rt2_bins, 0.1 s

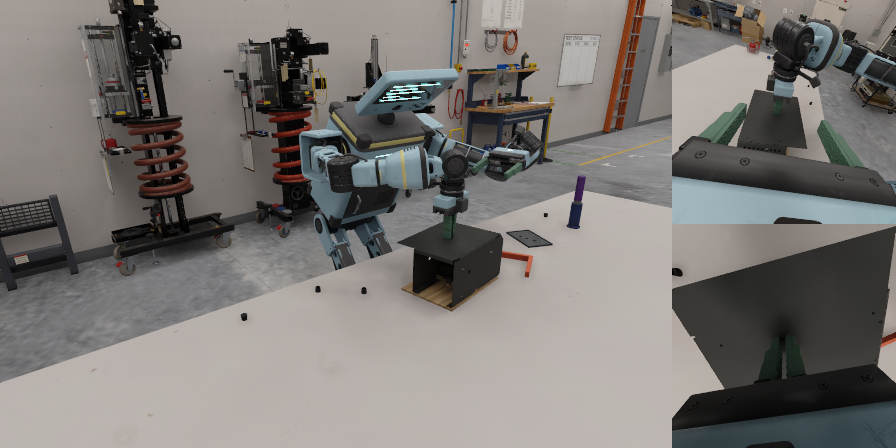R 606 -156 167, -1 0 -100, -16 99 0, 7. L 586 40 316, 8 -96 -27, -100 -8 0, 100. Base. Camera 1370 -1034 624, -79 50 -35, 55 83 -4

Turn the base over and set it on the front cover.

0 129 128 128 128 128 128 255 128 128 128 128 128 128 24 128 128 128
